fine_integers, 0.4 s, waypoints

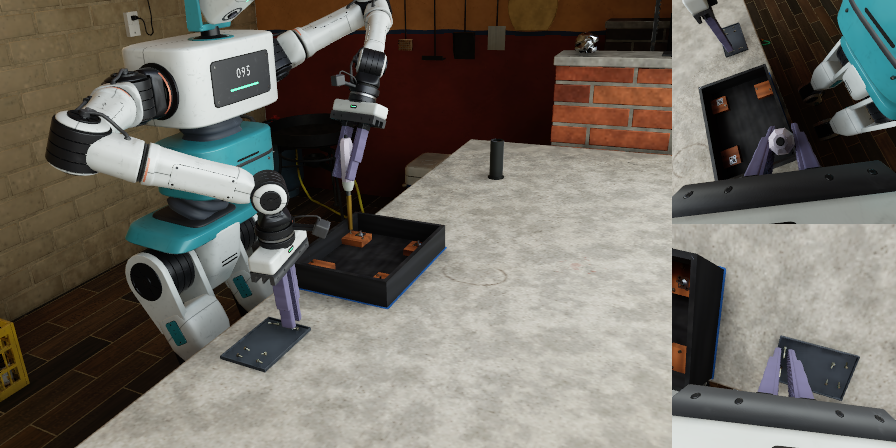R 429 -293 30, -1 14 -99, 9 -99 -14, 12. L 332 98 177, -9 -43 -90, -98 21 0, 28. Base. Camera 1050 -1151 637, -48 80 -38, 87 49 -5
42881,-29318,2984,-30005,-1339,87,1226,33215,9783,17664,17351,-21551,4022,2827,0,0,0

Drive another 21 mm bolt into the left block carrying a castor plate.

43002,-29331,1767,-30011,-1175,50,1226,33216,9813,16660,17373,-21531,4032,0,4,-12,-2
